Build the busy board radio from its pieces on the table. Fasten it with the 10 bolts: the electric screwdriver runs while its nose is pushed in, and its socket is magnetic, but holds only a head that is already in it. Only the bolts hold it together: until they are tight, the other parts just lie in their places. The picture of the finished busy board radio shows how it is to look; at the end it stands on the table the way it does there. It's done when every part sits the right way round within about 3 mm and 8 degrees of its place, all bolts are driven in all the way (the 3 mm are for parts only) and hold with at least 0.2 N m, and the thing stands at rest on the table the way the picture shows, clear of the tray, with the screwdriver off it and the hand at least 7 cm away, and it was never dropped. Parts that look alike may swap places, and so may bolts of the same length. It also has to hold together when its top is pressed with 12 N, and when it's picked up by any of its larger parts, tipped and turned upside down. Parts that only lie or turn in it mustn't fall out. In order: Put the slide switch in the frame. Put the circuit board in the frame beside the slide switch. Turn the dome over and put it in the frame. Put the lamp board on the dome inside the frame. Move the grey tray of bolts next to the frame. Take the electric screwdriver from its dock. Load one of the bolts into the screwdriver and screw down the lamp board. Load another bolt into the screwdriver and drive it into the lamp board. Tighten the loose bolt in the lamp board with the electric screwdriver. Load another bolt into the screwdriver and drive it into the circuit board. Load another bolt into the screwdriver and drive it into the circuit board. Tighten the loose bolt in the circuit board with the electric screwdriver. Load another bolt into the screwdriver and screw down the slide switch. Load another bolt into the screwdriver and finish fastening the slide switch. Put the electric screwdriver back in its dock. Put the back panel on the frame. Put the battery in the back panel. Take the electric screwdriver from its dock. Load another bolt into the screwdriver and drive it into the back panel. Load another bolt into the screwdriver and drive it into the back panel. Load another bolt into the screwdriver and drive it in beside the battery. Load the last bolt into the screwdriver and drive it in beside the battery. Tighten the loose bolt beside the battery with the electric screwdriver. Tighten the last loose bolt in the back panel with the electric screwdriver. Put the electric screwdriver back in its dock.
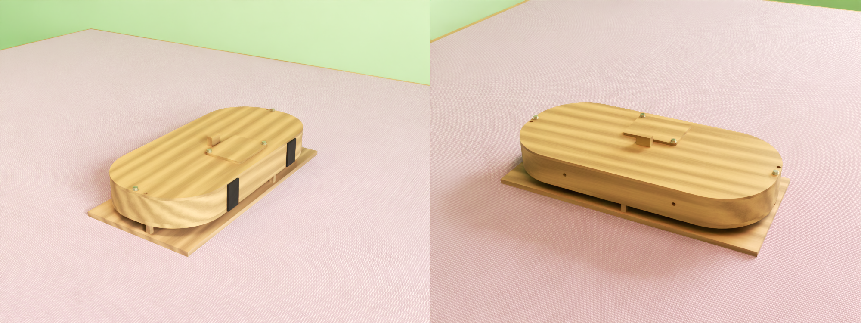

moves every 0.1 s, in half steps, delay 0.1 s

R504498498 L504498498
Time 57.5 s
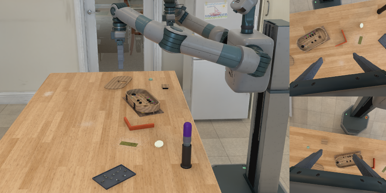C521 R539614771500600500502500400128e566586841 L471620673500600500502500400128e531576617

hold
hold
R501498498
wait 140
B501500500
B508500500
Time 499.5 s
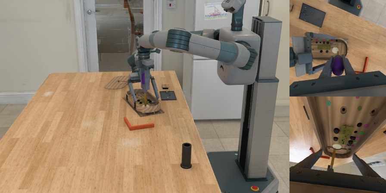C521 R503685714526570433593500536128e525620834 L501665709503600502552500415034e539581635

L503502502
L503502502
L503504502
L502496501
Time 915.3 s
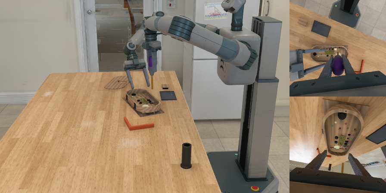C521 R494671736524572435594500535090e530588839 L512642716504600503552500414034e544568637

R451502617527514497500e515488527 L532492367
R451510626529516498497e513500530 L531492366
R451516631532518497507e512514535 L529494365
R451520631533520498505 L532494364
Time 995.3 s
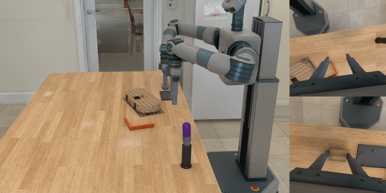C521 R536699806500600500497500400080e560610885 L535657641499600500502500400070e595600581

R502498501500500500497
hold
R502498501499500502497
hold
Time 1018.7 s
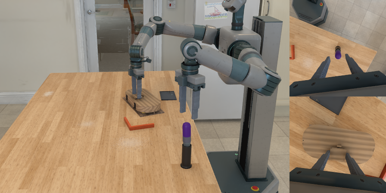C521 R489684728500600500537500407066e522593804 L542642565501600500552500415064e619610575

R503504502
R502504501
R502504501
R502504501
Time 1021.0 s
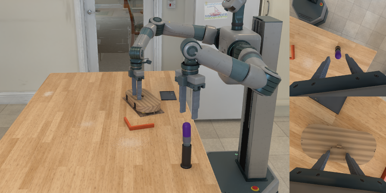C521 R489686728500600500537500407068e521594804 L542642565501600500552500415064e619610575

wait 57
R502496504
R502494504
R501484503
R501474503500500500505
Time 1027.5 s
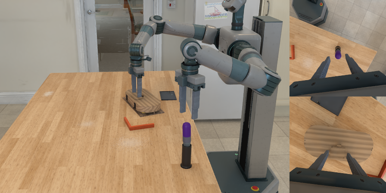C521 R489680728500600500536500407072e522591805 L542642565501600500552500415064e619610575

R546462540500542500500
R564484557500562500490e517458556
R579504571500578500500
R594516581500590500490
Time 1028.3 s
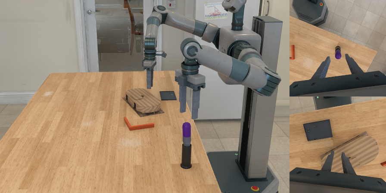C521 R511677746499600500465500406031e528577824 L542642565501600500552500415064e619610575

R609528587500600500500
R609528587500600500489e527478554
R602530584501596498500
R593532579501590498500
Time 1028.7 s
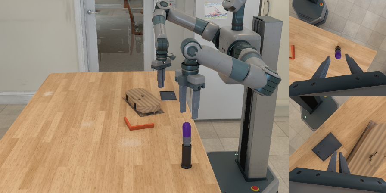C521 R528682760499600501420499439010e533572834 L542642565501600500552500415064e619610575

R578538565501574498500
R561544551500558500500e498548540
R540548534500538500500
R523546520500522500500
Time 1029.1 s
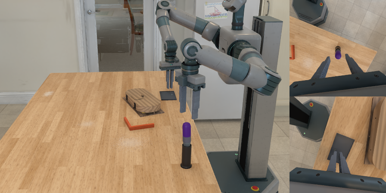C521 R542688771500600501402500480010e535574841 L542642565501600500552500415064e619609575

R511540509
R505532503
R502520501
hold
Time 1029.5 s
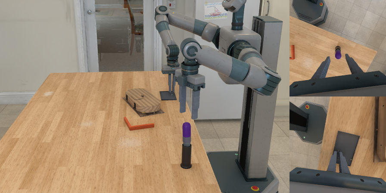C521 R545695774500600501401500489010e533582843 L542642565501600500552500415064e619609575

hold
hold
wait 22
L502502501
L500510500501500498497
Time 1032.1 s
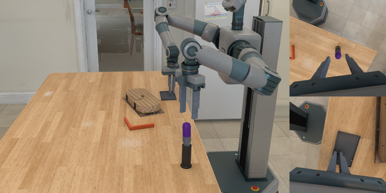C521 R544696774500600501401500489010e533583843 L542642565501600500552500415064e619609575

L499526497502500497507
L497542498503500495500
L497560498503500495500
L495572497503500495497
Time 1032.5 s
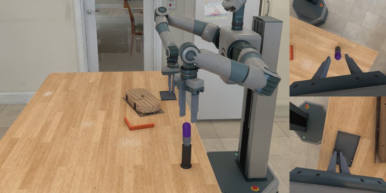C521 R544696774500600501401500489010e533583843 L542647564503600502552500415061e619610575

L498578499502500497507
L500582500
L503578502
L505572503
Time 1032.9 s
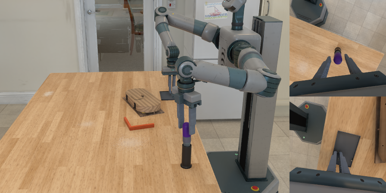C521 R544696774500600501401500489010e533583843 L541660564505600503552500414058e620611575

L505558503
L505544503500500500503
L505528503
L503512502500500500495
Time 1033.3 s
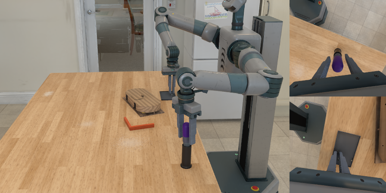C521 R544696774500600501401500489010e533583843 L541670564505600503552500415061e622612574

hold
hold
L502498501500500500460
L502498501500500500460
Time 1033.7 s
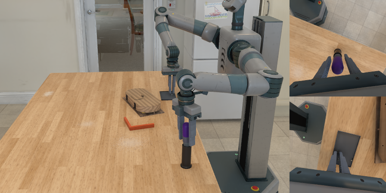C521 R544696774500600501401500489010e533583843 L542671564505600503552500414041e622612574

L502498501500500500466
hold
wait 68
R502502501500502500500
hold
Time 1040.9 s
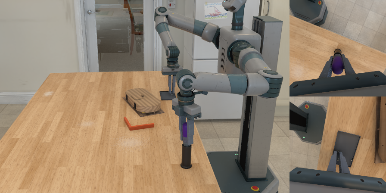C521 R544696774500600501401500489010e533583843 L542671564506600503552500414034e622612574

R502504501
R502504501500502500500
R502504501
R500506500
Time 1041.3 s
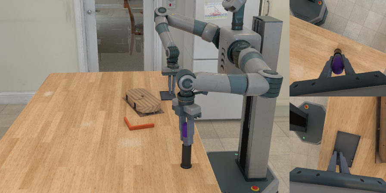C521 R544697773500600501400500491010e532583843 L542671564506600503552500414034e622612574

R500506500
R502506501
R502506501e497520505
R503506502e498530512
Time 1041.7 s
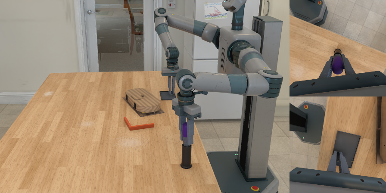C521 R544698773500600501400500491010e532584843 L542671564506600503552500414034e622612574

R502506504e498536515
R501506503
R502498501e499494495
hold
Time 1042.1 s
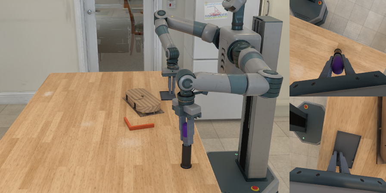C521 R544699773500600501400500491010e532589845 L542671564505600503552500414034e622612574

hold
hold
hold
hold
R502500504500500500497
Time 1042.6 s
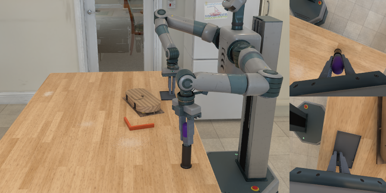C521 R544699773500600501400500491010e532587844 L542671564506600503552500414034e622612574

R502500504500500500507
R502500501500500500497
R502498501
hold
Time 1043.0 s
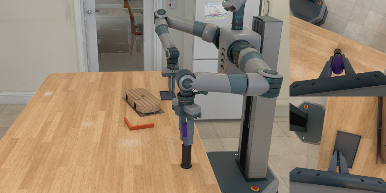C521 R544699774500600501400500491005e532587844 L542671564505600503552500414034e622612574

hold
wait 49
R502498501500500500497 L502496501500500500504
R502492501 L502486501
R502484501 L501474503
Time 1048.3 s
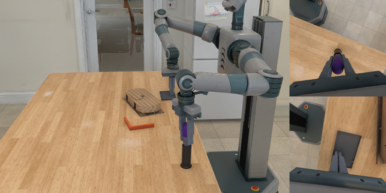C521 R544699773500600502400500491002e532587844 L542671564506600503552500414034e622612574

R500468500494498499504 L502454504
R497456501488496498500 L504434505
R489448499470494492500 L507416504
R483446497454490488500 L505404503
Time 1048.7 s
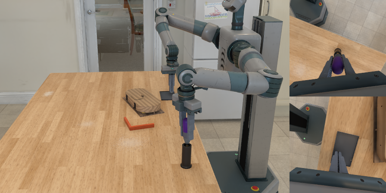C521 R544693773501600498401501490002e534584847 L542664564506600503552500414034e622612574

R480454498445490487500e585534641 L504416505
R480464498446490490500 L503432506
R483472497450492490500 L504446505
R484476496452492491500e566578590 L504454505
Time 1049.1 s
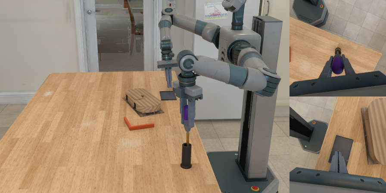C521 R541686773509595470401504483002e546588868 L542652564505600503552500414034e619611575

R486478497454492492500e561588579 L504456505e483488502
R487482499460492493500 L502460508
R490484501466494495500 L502464508e490478501
R491486500470496497500e532546532 L501470507
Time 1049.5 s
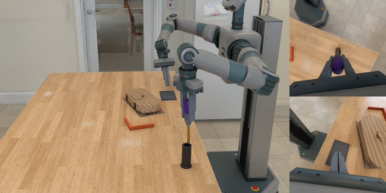C521 R538683772515585449403504478002e557600882 L542645565506600503552500414034e617609575

R492486498472496496500 L501474505e499474502
R493488501474496497500e527546522 L502474508
R493486501474496497500 L502472508e498478503
R490486501472496496500 L503470518502500501500
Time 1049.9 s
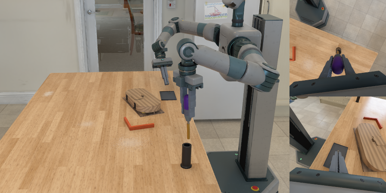C521 R536681771518575437403502475002e562607886 L542641565506600503552500414034e617606575

R490484501468496496500 L504464541503498502500e502476504
R490484501470496497500e522546515 L505466572505498503500
L502472602507498504500e505486503
L501482623510498503500
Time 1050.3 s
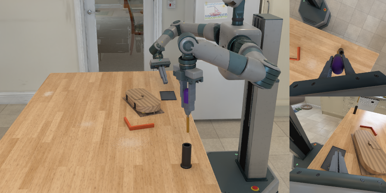C521 R535679771522564426404500472002e566613889 L542637573504600505552502415034e618603575

R501494503496500500500 L500488633511498504500
R502498501 L500494638512498502500
R502498501 L500496641512496502500e492492507
L501496643512496502500
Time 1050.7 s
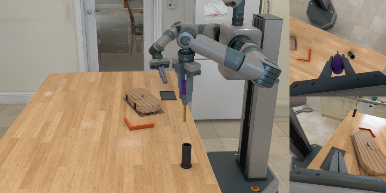C521 R534678772522561424404500472002e567615890 L542635594502599510553507416034e618602575

L502496646514496503500e486482508
L502496651513498505500
L500494654513498505500e474468513
Re494496499 L499488659513498505500
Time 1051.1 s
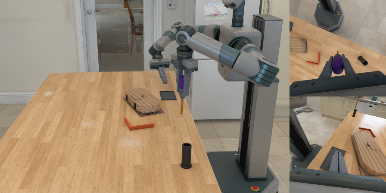C521 R534678772522561424404500472002e567616890 L542636616500599516555513417034e616601575

L500492650512496502500e463456516
L501490648512496502500
L502492642512496502500
L503496640514496503500e454450520
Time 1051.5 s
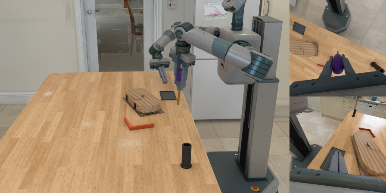C521 R534678772522561424404500472002e567615890 L541635640497598521556519419034e611594578

L502496642513498505500
L502494642513498505500
L501492643513498505500e434440536
Re498506499 L498492644514496503500
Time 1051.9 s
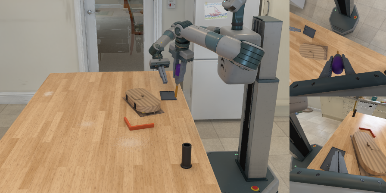C521 R534678772522561424404500472002e567615890 L541635662495596527557525422034e603586581

L497498643512496502500e423436550
L497500643512498502500
L498498644511498504500
L502496646513498505500e414438571
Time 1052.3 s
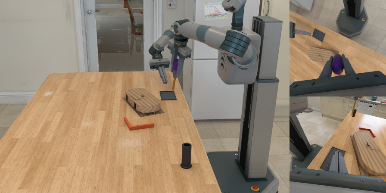C521 R534678772522561424404500472002e567615890 L540635685493594533558531424034e591576589

Re498508499 L503494649513498505500
L503492649514498503500e416436590
Re498508499 L504492647514498503500
L503490644514498503500e419436601
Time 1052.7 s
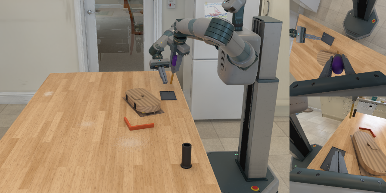C521 R534678772522561424404500472002e567615890 L541635709490592538558536427034e577566602

Re498506499 L502494642514498503500
L500494638514498503500e426446610
Re498508499 L497500630511498504500
L495502617510498503500e438460605
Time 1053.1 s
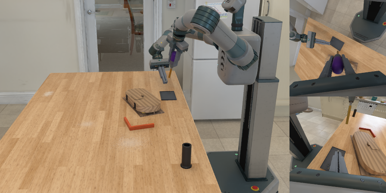C521 R534678772522561424404500472002e567615890 L541635732488589544559542431034e565556619

Re498508499 L496516599508498502500
L496526580508500502500e449484581
Re498510499 L493542561
L492544546e456502558
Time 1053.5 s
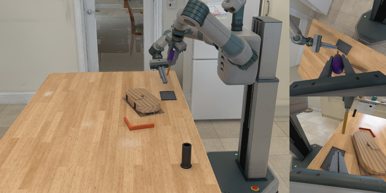C521 R534678772522561424404500472002e567615890 L540638748486587547559545433034e557551635

Re498510499 L495546534
L497538526e467506541
Re498508499 L499532518
L499518511e480502523
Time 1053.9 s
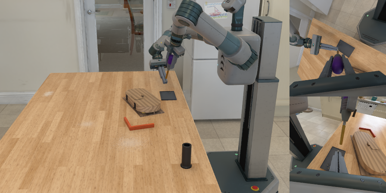C521 R534678772522561424404500472002e567615890 L538646754486587548558546433034e551552643

Re497506498 L500510504
Le492500507
Re497508498 L503500499
Le494498503
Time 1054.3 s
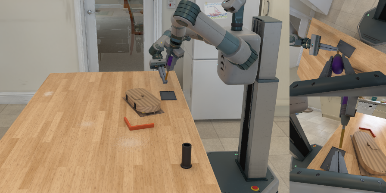C521 R534678772522561424404500472002e567615890 L538648755486587548558546433034e549553646

Re497508498
Le495498501
Re497508498
Le495498501
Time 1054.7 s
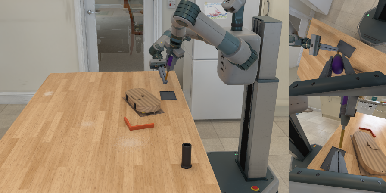C521 R534678772522561424404500472002e567615890 L538648755486587548558546433034e549553646

Re498508499
Le495496501
hold
hold
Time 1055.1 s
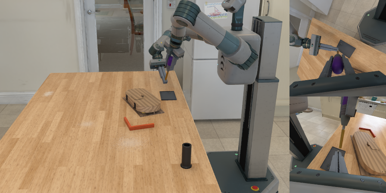C521 R534678772522561424404500472002e567615890 L538648755486587548558546433034e549553646

hold
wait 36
L503498499500500500490
L503502502
L506506506
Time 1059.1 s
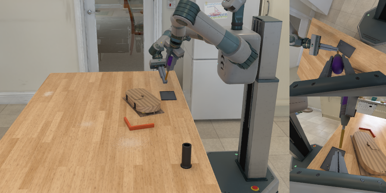C521 R534678772522561424404500472002e567615890 L538648755486587548558546433034e549552646

L508510507
L509510508
L505510507
L503508506
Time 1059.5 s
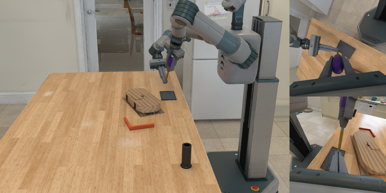C521 R534678772522561424404500472002e567615890 L538650756486587548558546433034e547553648

L500506504
L501506503
L501506503
L501508503
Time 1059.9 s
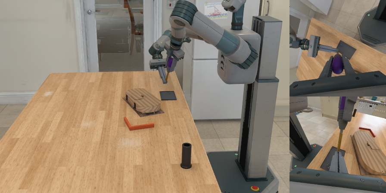C521 R534679772522562424404500472002e567615890 L538651757487587548558546433034e546553650

L501508503
L501508503
L502508501
hold
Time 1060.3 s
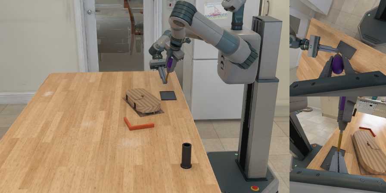C521 R534679772522562425404500472002e567615890 L538652758486587548558546433034e546554650

hold
hold
L502498497
L503494495
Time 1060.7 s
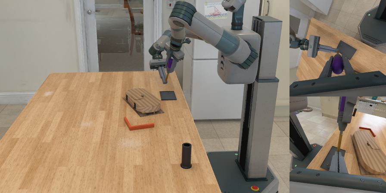C521 R534679772522562425404500472002e567615890 L538653758486587548558546433034e545554650

L504494493
L503496495
hold
hold
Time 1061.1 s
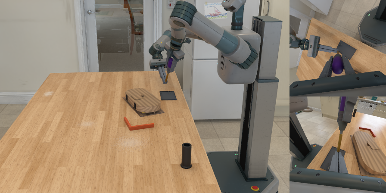C521 R534678772522562424404500472002e567615890 L538652758486586548558546433034e546554650

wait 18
L502496497
hold
hold
L502496497
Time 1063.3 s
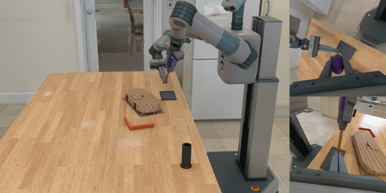C521 R534678772522561424404500472002e567615890 L538652757487586548558546433034e546554649

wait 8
L503498499
L503502499
hold
hold
